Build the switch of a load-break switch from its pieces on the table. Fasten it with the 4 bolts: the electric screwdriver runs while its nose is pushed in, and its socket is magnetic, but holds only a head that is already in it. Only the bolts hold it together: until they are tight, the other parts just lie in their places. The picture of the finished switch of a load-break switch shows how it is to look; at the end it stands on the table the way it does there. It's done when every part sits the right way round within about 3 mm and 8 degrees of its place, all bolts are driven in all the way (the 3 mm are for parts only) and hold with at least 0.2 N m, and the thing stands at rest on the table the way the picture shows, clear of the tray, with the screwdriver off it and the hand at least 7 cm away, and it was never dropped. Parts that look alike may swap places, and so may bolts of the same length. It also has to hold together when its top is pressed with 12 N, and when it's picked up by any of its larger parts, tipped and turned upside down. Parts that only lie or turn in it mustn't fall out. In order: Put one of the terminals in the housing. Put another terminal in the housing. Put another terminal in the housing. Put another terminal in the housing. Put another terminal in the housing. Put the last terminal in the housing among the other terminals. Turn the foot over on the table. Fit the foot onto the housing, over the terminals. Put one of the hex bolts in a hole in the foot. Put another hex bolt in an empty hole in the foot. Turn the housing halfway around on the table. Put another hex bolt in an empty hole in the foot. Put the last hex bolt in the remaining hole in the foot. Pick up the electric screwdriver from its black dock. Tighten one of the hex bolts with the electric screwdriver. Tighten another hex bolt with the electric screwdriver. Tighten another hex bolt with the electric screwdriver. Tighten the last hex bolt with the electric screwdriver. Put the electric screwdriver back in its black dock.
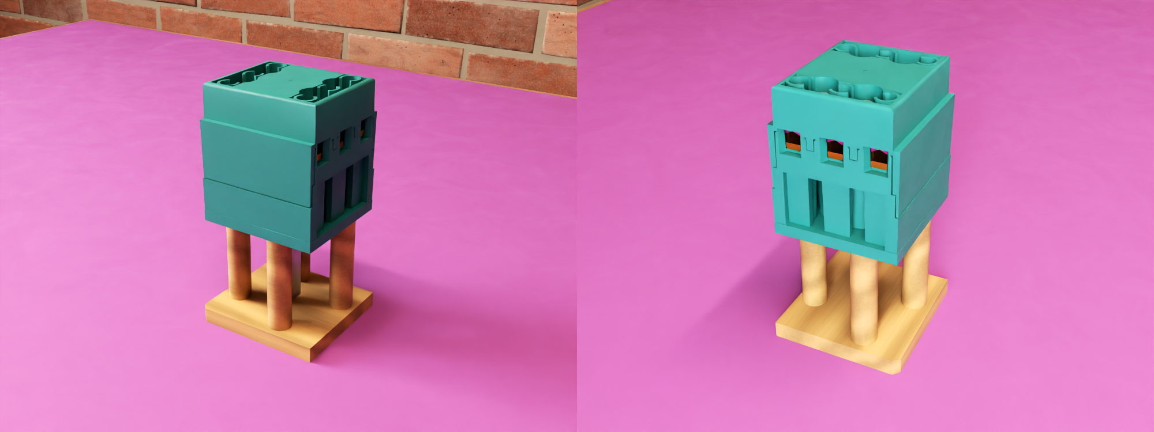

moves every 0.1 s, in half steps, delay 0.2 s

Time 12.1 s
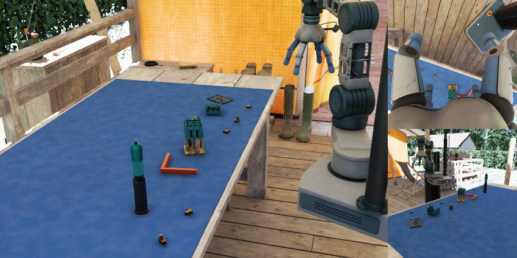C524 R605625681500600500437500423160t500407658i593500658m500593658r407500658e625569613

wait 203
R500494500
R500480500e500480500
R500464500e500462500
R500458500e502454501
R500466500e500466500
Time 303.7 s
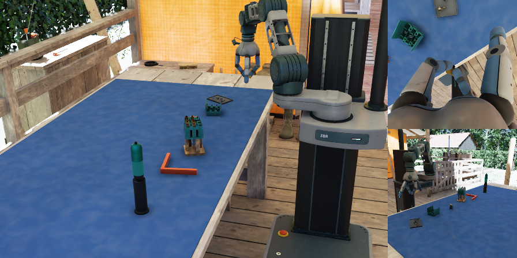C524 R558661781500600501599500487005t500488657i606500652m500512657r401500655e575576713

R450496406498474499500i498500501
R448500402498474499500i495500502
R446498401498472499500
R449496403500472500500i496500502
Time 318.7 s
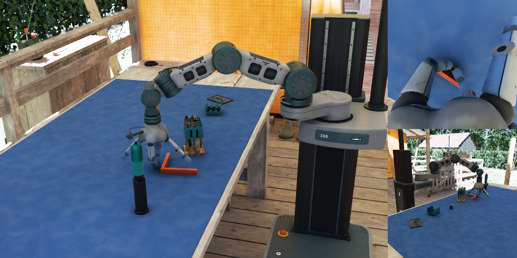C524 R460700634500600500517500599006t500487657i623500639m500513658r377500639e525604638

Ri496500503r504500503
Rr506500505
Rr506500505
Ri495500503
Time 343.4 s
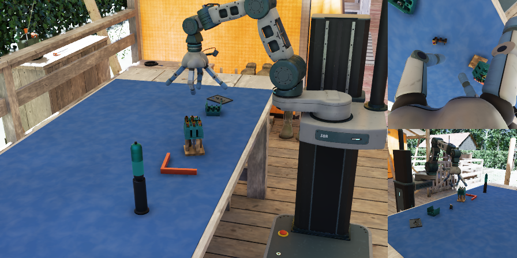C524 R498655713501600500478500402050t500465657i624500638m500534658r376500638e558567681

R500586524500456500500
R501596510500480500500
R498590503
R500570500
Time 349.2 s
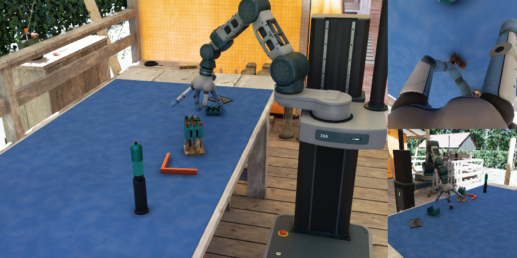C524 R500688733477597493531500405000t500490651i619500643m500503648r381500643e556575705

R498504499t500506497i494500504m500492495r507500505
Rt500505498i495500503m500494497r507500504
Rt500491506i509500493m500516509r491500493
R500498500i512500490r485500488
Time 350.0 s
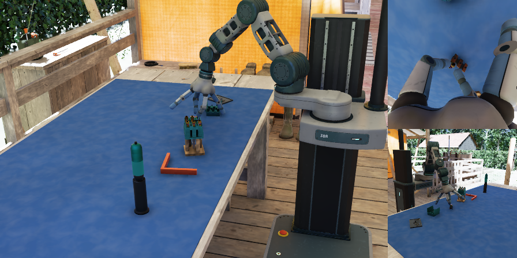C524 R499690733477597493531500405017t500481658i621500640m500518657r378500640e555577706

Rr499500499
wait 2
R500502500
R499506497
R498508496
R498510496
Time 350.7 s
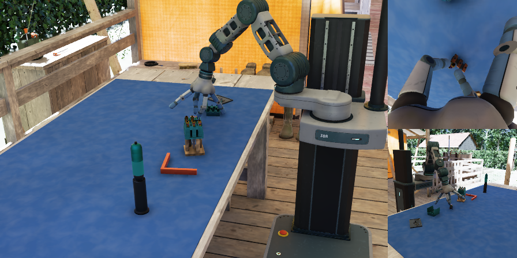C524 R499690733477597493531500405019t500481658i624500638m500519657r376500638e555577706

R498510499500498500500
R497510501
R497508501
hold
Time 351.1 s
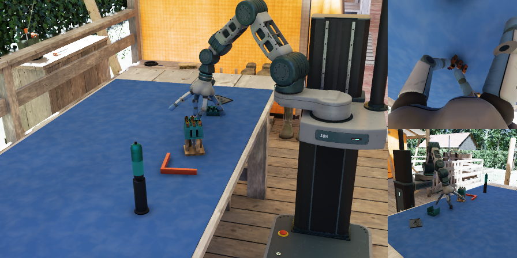C524 R499692733477597493532500405019t500481658i624500638m500519657r376500638e554578707

R501502498
R499504497
R498506499
R498506499
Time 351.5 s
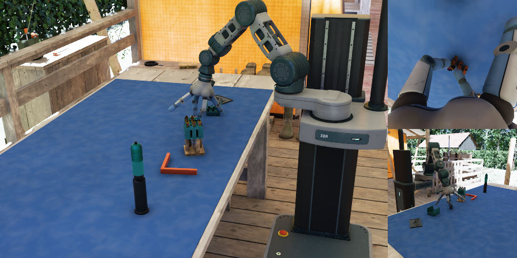C524 R498693733477597493532500405019t500481658i624500638m500519657r376500638e553579707

hold
R501502498
R501502498
hold
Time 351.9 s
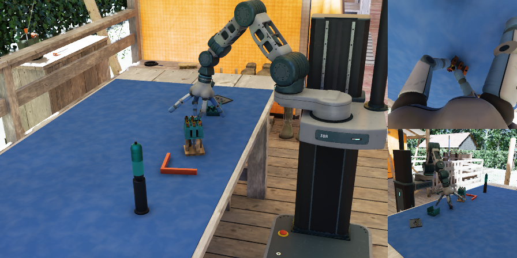C524 R498694732477597493532500405019t500481658i624500638m500519657r376500638e553579707

hold
R500500500
hold
Rt500505500m500495500
hold
Rt500506500m500495500
Rm500495500
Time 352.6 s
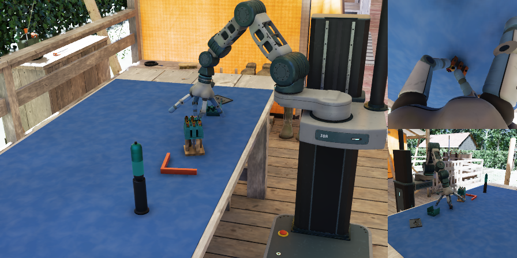C524 R498695732477597493532500405017t500482658i624500638m500518657r376500638e553579707

Rt500500499m500495500
Rt500503498i498500501m500497498r502500502
Ri496500504r504500504
Ri495500505r506500505
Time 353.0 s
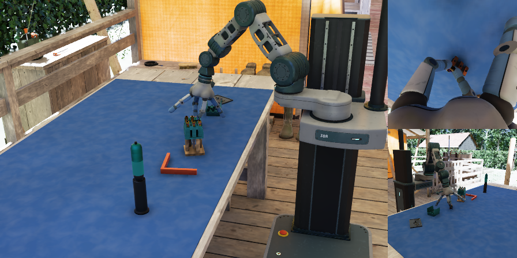C524 R498695732477597493532500405009t500485658i624500638m500513658r376500638e553579707

hold
hold
Ri500500499r502500502
hold
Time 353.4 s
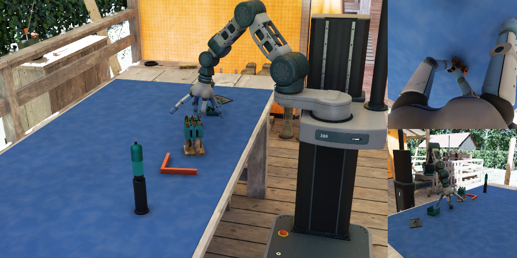C524 R498695732477597493532500405009t500487657i619500643m500514657r382500643e553579707

Rt500503499i500500499m500495498r503500502
Ri499500501m500494497r501500501
Ri497500503r501500501
Ri493500505r503500502
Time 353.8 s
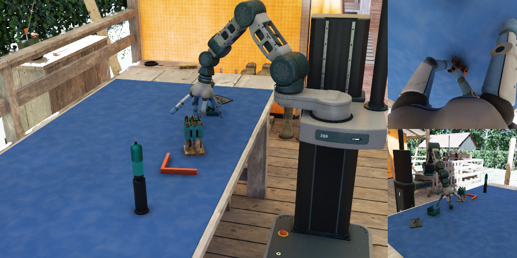C524 R498695732477597493532500405008t500487657i619500643m500514657r384500645e553579707

Ri496500503r501500501
hold
Ri497500502r502500501
Rr501500500
R500500500501500496500
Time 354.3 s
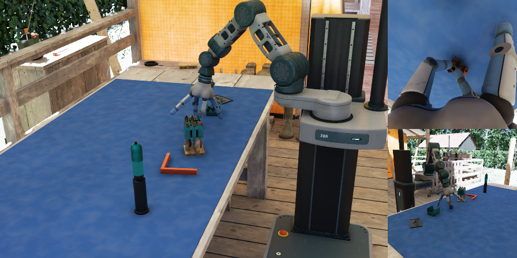C524 R498695732477597493532500405008t500487658i614500647m500514657r385500646e552579707

R497498501502500489500i497500502r503500502
R494496498505500482500r504500503
R491492499508500477500
R489492498510500471500
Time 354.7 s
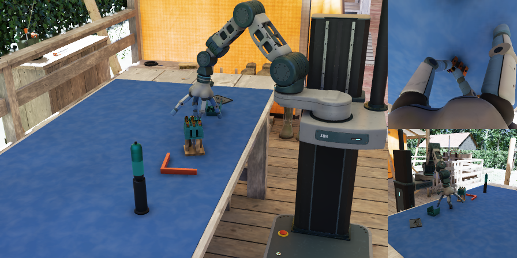C524 R498695733482598494532500405008t500487658i610500649m500514657r388500647e551580707

R489494498511500469500
R486496495512500467500
R486496495512500467500
R486500493511500469500
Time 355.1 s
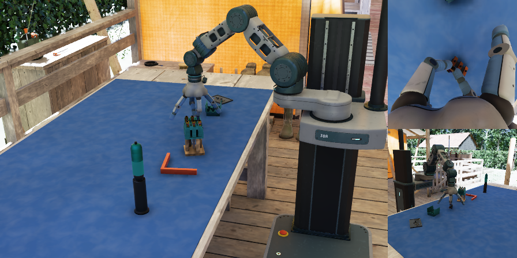C524 R497693732502600500532500405008t500487658i609500649m500514657r391500649e544583702

R487502494510500471500
R488504497509500472500
R488504497507500478500
R489506495506500487500
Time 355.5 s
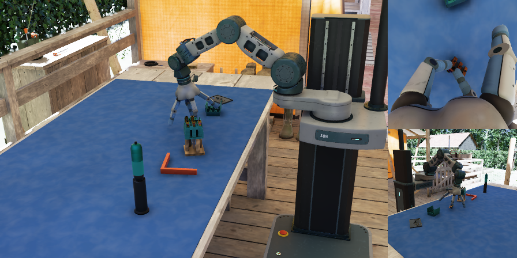C524 R494693731523597507531500405008t500487658i609500650m500514657r391500650e534592697

R493506496
R497504498
hold
hold
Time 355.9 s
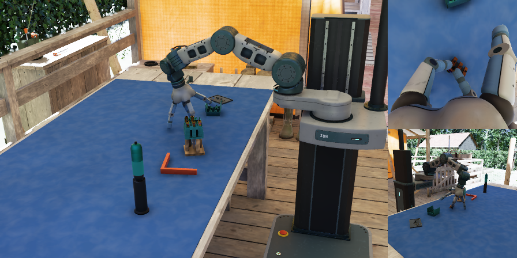C524 R493694731531595510531500405008t500487658i609500650m500514657r391500650e528602694

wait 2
Rm500495498
hold
Ri501500499m500496498r499500499
hold
Ri502500498r498500499
Rr498500499
Ri502500499r498500499
Rt500502499i502500499r499500499
Rr499500499
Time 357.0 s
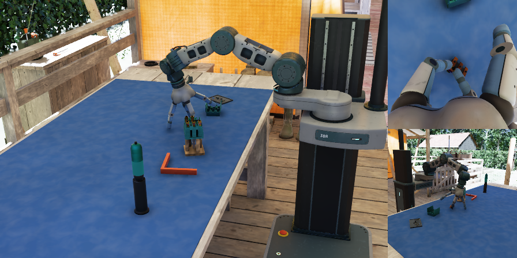C524 R493694731531595511531500405008t500487658i611500648m500514657r388500648e528602694

R498502499499500502500
R494502498497500505500
R494502498496500509500
R494502498496500509500
R494500498498500511500i501500499m500497499
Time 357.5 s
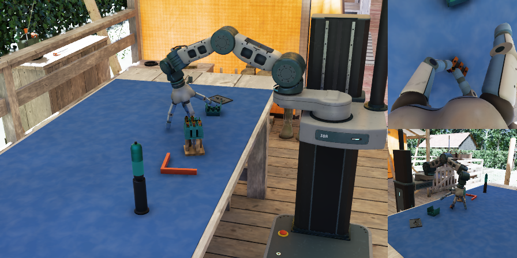C524 R492694730529595510531500405008t500487658i613500647m500514657r387500647e528601694

R494500498498500511500
R494500498496500509500
R494502498496500509500
R492502497496500509500
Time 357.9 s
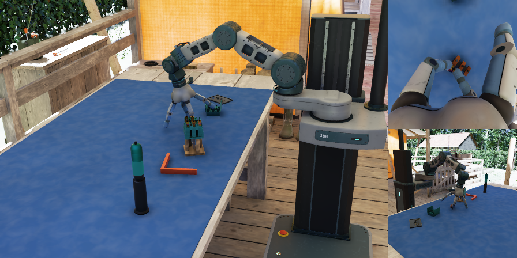C524 R490694730523597508532500405008t500487657i613500647m500514657r387500647e531597695

R492500497496500509500
R494500498496500509500r499500499
R494502498498500511500m500496498
R494502498498500511500
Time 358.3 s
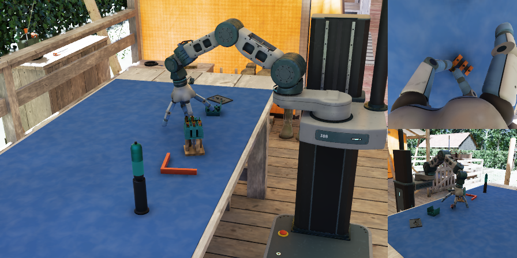C524 R489695729517598505532500405008t500487657i613500646m500514657r387500647e532595696

R494502498496500509500
R494500498496500509500
R494502498496500509500
R494502498496500509500
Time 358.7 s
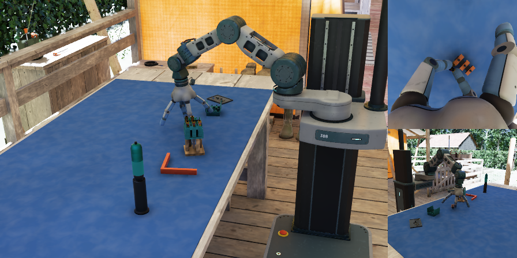C524 R487695729510599503532500405008t500487657i614500646m500514657r386500646e534592697

R494504498496500509500
R494502498497500508500
R492500497498500506500
R492502497
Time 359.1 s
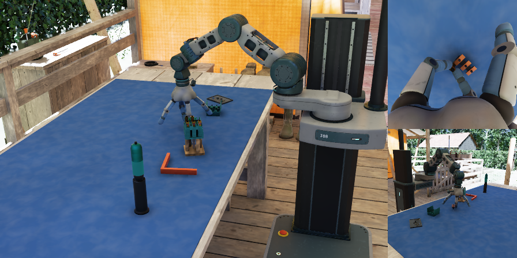C524 R486696729503600501532500405008t500487657i614500646m500514657r386500646e536591699

R492504497
R492504497
R492504497
R492502497
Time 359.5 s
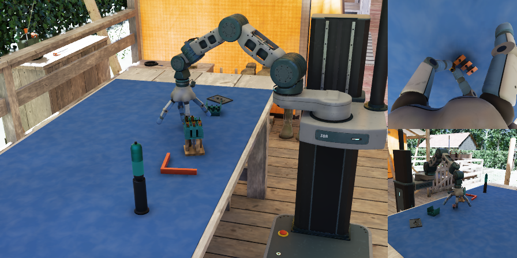C524 R484697728501600500532500405008t500487657i614500646m500514657r386500646e536591699

R492502497
R492502497
R492502497
hold
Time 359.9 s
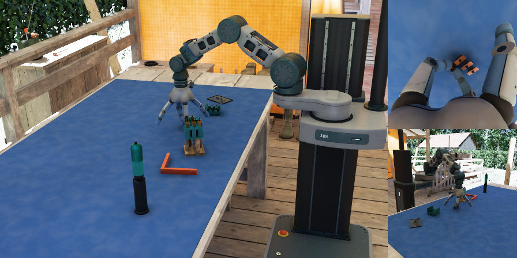C524 R482697727501600500532500405008t500487657i614500646m500514657r386500646e535593699

hold
R500500500
hold
hold
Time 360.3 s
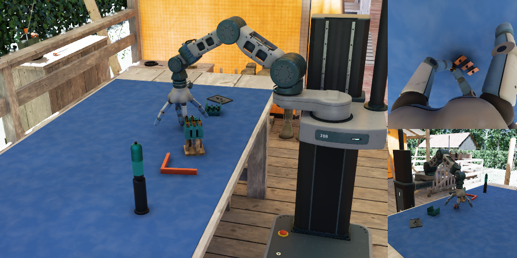C524 R481697727501600500532500405008t500487657i614500646m500514657r386500646e535593699

Rm500497499
Rt500501500m500499500
Rt500499500m500501500
Rt500497500m500503500
Rt500495500m500505500
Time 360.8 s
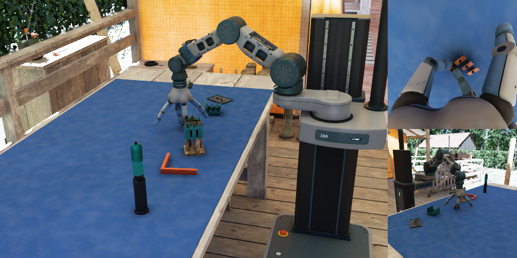C524 R481698727501600500532500405008t500487658i614500646m500514657r386500646e535593699

hold
Rt500497500i504500497r496500497
Ri507500495r493500495
Ri508500494r492500494
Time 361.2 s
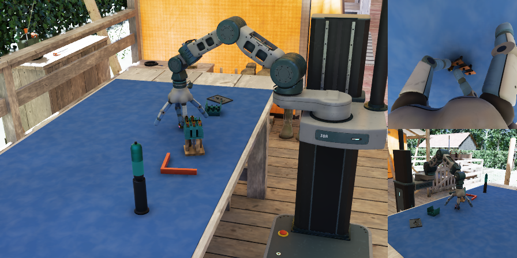C524 R481698727501600500532500405017t500482658i614500646m500518657r386500646e535593699

Ri507500495r494500495
Rr496500497
Ri503500498
hold
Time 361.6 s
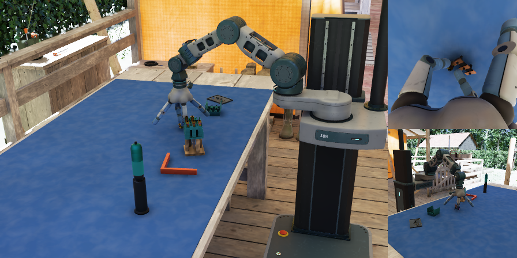C524 R481698727501600500532500405019t500481658i621500641m500519658r379500640e535593699

Rr499500499
R501496498
R499478497
R496458492
R489446481
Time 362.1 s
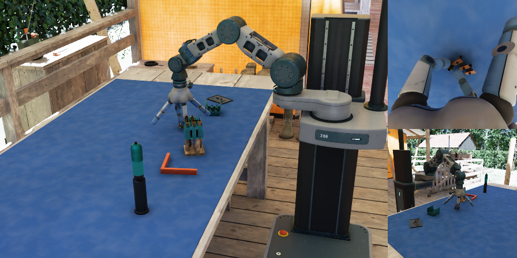C524 R481697727501600500532500405019t500481658i624500638m500519658r376500638e535593699

R484446470
R485456468500500500500
R488468475
hold
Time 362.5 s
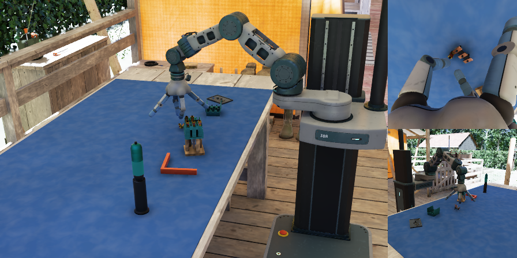C524 R479686723500600500532500405019t500481658i624500638m500519658r376500638e536589695

R498496496
R500500500
hold
hold
hold
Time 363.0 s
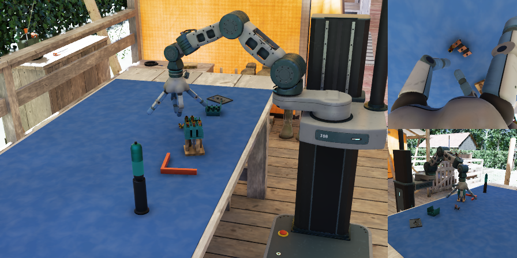C524 R478683720500600500532500405019t500481658i624500638m500519658r376500638e537587693

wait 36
R501502503
R504514515499498502500
R509526530
R509538533499498502500
R503542524500496500500
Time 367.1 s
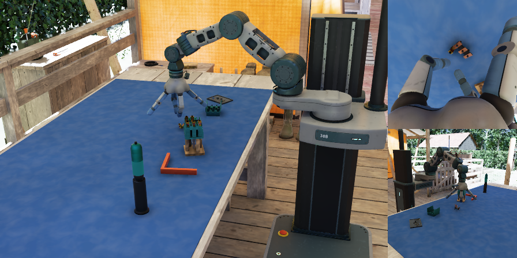C524 R478685722500600500532500405019t500481658i624500638m500519658r376500638e536588694

R502544511
R501538503
R501522498
R500508500
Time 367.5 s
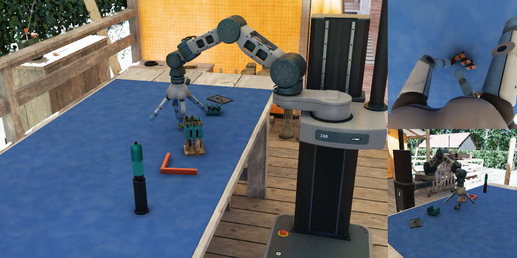C524 R479694727500600499534499406019t500481658i624500638m500519658r376500638e535592698

hold
hold
hold
hold
hold
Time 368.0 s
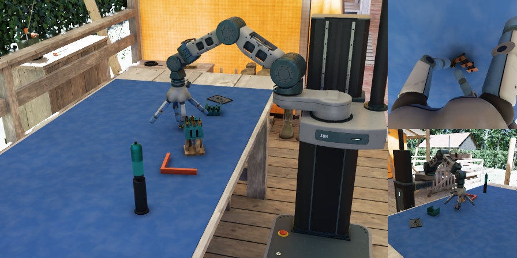C524 R479696727500600500534500406019t500481658i624500638m500519658r376500638e534594698

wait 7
R502504501
R502508501
R502510501
R500510500
R500510500
R500510500
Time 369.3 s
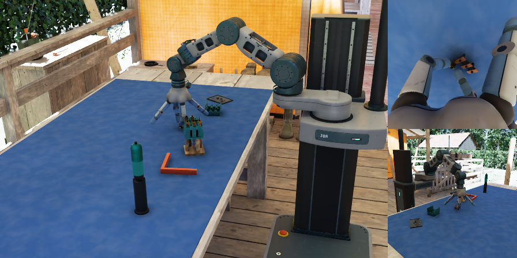C524 R480697727500600500534500406019t500481658i624500638m500519658r376500638e534594699

R500508500
R500506500
hold
R500502500
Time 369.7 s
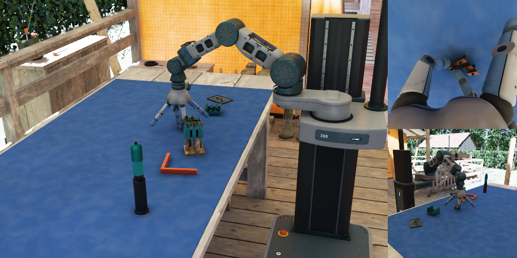C524 R480699727500600500534500406019t500481658i624500638m500519658r376500638e533595699

R500502500
hold
hold
hold
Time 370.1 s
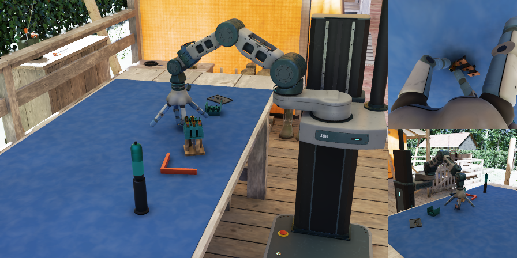C524 R479700727500600500534500406019t500481658i624500638m500519658r376500638e533596699

hold
Rt500504500m500496500
Rt500505500m500495500
Rt500505500m500495500
Rt500506500m500495500
Rt500506500m500494500
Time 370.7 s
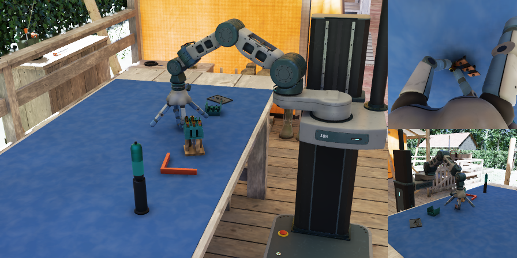C524 R479700727500600500534500406012t500485658i624500638m500516658r376500638e533596699

Rt500502499m500497499
Ri498500501m500496497r502500502
Rt500501498i497500502r503500503
Ri496500503
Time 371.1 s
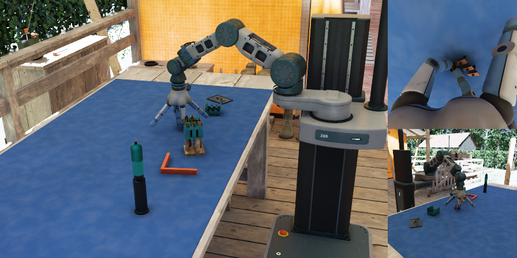C524 R479700727500600500534500406008t500487658i624500638m500515659r376500638e533596699

Ri496500504r503500502
Ri498500502r502500502
Ri496500503r502500502
Ri498500501r504500503
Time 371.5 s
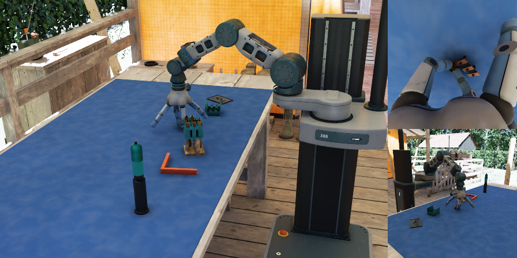C524 R479700727500600500534500406008t500486658i620500642m500514657r380500641e533596699

R500498500r502500501
R500494500i499500501
R500492500m500497499r501500501
R500490500
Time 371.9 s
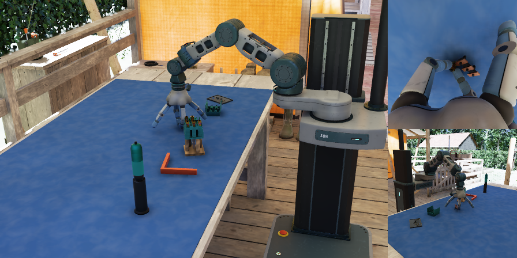C524 R479700727500600500534500406008t500486658i617500644m500514657r383500644e533596699

R501488498
R501488498
R501488498
R498490499
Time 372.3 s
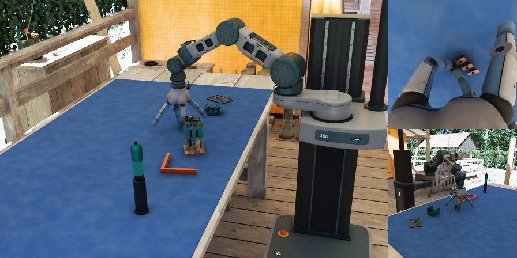C524 R480698727500600500534500406009t500487658i616500645m500515658r383500645e534595699

Rr499500499
hold
hold
Rr501500501
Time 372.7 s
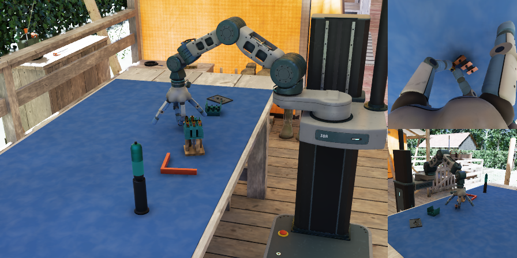C524 R479696726500600500534500406009t500487658i616500645m500515658r383500645e534594698

hold
Rt500503498m500495497r501500501
Rt500506497i498500501m500490495
Rt500509495i495500504m500486492r502500501
Ri493500505r503500503
